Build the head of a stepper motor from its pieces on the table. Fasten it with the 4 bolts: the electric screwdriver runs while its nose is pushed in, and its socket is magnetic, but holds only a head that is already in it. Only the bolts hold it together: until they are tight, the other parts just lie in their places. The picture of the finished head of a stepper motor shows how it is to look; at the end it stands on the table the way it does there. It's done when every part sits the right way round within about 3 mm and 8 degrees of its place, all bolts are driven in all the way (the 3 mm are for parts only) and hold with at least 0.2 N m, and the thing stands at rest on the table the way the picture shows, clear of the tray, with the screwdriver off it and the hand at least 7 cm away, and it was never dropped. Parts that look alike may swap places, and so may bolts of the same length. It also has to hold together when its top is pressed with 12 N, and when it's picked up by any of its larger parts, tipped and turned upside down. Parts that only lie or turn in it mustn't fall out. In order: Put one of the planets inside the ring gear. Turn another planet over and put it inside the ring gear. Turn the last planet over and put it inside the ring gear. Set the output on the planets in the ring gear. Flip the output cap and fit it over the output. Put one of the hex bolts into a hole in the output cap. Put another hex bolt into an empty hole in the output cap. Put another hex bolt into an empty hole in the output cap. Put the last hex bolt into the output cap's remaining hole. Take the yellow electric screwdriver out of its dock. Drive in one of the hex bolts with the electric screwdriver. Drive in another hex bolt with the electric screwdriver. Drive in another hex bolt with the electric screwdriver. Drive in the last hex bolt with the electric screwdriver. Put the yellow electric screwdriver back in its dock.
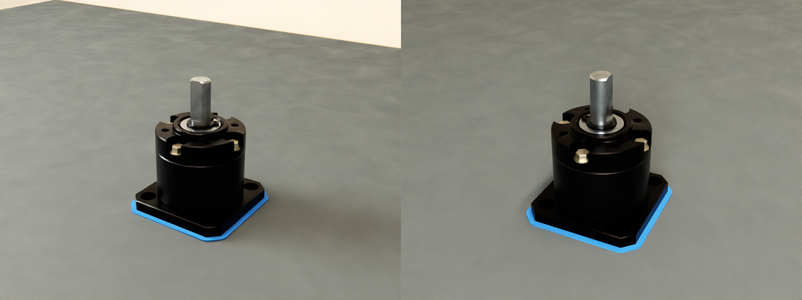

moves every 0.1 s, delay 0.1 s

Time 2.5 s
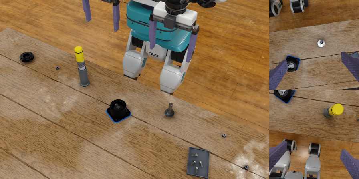C548 R468666492499600499412500547128e412629531 L533659436500600500587500450128e604597462

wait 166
R501500499 L502500500 B500500505
R503500497500499500500 L506500500500499500500 B500500516
R508500493500497500500 L514500500500497500500 B500500529
R512500490500495500500 L520500500500495500500 B500500540
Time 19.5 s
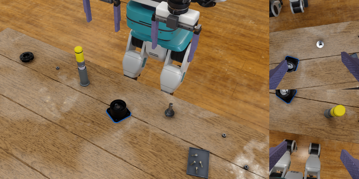C548 R470666490499600499411500545128e413629528 L536659436500600500588500452128e607597464

R513500490500495500500 L522500502500495500500 B500500550
R512500491500495500500 L520500503500495500500 B500500559
R512500492500496500500 L518500504500496500500 B500500566
R511500494500496500500 L515500504500496500500 B500500572
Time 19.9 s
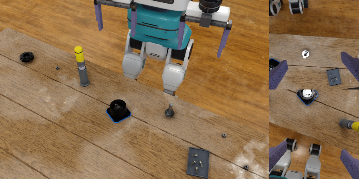C548 R486666478500600500403500524128e424629507 L563659440500600500596500473128e627599480

R509500496499497500500 L512500504500497500500 B500500575
R506500498499498500500 L508499504500498500500 B500500576
R503500499 L504500503 B500500575
B500500572
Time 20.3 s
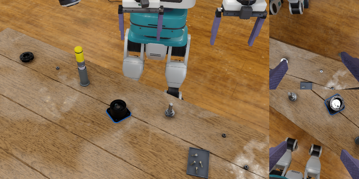C548 R510666469500600499400500497128e442628482 L593659453499600499600501500128e646602507

R498500500 L498500498 B500500567
R494500501500502500500 L494500496501501499500 B500500560
R491500501500503500500 L491500494501503499500 B500500551
R489500501500503500500 L489500491500504500500 B500500541
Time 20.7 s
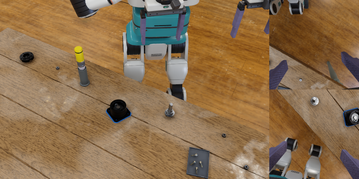C548 R528666466500600499403500477128e459628465 L613659467500600500598500520128e653601531

R487500501500504500500 L487499488500504500500 B500500531
R485500500500505500500 L486499487500504500500 B500500519
R484500500500505500500 L484500486500505500500 B502500507
R484500500500505500500 L484500486500505500500 B511500500
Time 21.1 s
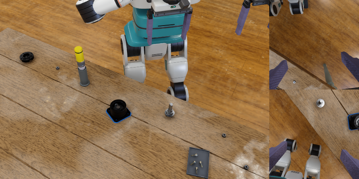C548 R532666466500600499404499474128e464629459 L617659471500600500597500524128e652598537

R487500500 L488500488500504500500 B525500499
R493501498501502500500 L493502491 B536500500
B535500500
R500500500 L500500499 B523500500
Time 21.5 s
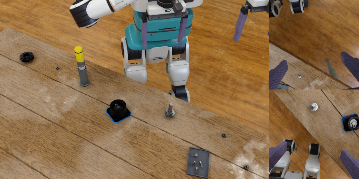C548 R528666457500600499402500479128e460630451 L613659457500600500598500518128e650596523

R499499503 L499498502499500500500 B508500498
R497499504499501500500 L497498501499501500500 B499500490
R492499502499502500500 L492499496499503500500 B497500478
R487500500500504500500 L486500490500504500500 B499500466
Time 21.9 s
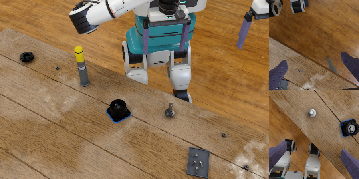C548 R528666451500600499402499481128e460630446 L613659449500600500599500517128e650596515

R484501501501505500500 L483500487500505500500 B500500455
R484500503500505500500 L482500487500505500500e488499484 B501500445
R485500504500505500500 L483500490500505500500 B500500437
R487500504500504500500 L485500492500504500500 B500500431
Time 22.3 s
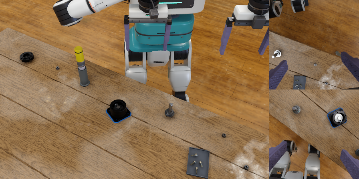C548 R510666455499600499400499501128e442630459 L593659436500600500600500497128e640595495

R489500504500503500500 L487500495499503500500e492502491 B500500427
R492499504500502500500 L490500497499502500500e496507490 B500500425
R496500503 L493500498500501500500 B500500424
R498500501500501500500 L497500499500501500500 B500500426
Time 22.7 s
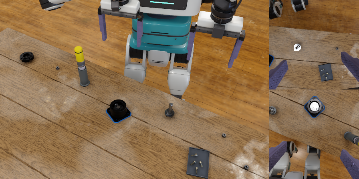C548 R486666465500600499404500528128e422631485 L562659424500600500595500470128e623596469

R501500499 L501500500 B500500431
R504500498500499500500 L506500501500499500500 B500500437
R506500496501498500500 L510500501500497501500 B500500445
R507500493501497500500 L513500500500497501500e512497506 B500500454
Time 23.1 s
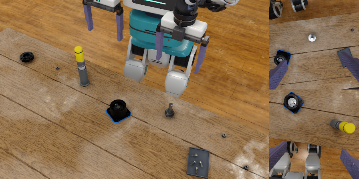C548 R471666477500600499412500548128e412631510 L536659421501600500587500450128e605596452

R508500491500496501500 L516500499500497500500 B500500465
R510500490500495501500 L518500500500496500500 B500500476
R512500489500495500500 L521500499500495500500 B500500489
R512500488500495500500e508496489 L522500499500495500500
